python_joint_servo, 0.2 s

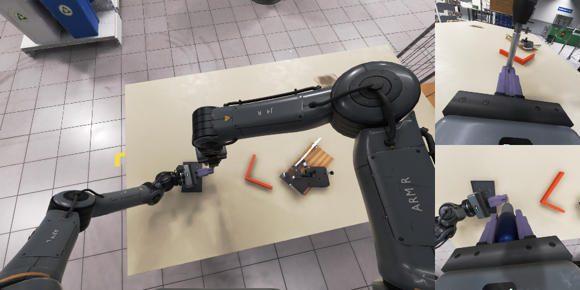R joints 97 2 -117 97 -62 3 -8, 407 21 218, 1 0 -100, 20 -98 0, 35. L joints 39 30 -114 64 40 37 -120, 404 31 56, 26 -96 -11, -97 -26 0, 2. Torso joints 526. Base. Head 0 69. Camera 216 0 873, 36 0 -93, 0 -100 0
right.servo_j([1.688, 0.041, -2.049, 1.694, -1.090, 0.054, -0.133])
right.gripper.move(0.035)
left.servo_j([0.675, 0.524, -1.992, 1.114, 0.693, 0.642, -2.100])
left.gripper.move(0.002)
torso.move(0.526)
base.move(0.000, 0.000, 0.000)
head.move(0.001, 1.202)

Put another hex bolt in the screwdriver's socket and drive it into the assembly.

right.servo_j([1.691, 0.038, -2.059, 1.695, -1.078, 0.056, -0.193])
right.gripper.move(0.000)
left.servo_j([0.673, 0.523, -1.988, 1.112, 0.697, 0.647, -2.098])
left.gripper.move(0.004)
head.move(0.002, 1.201)
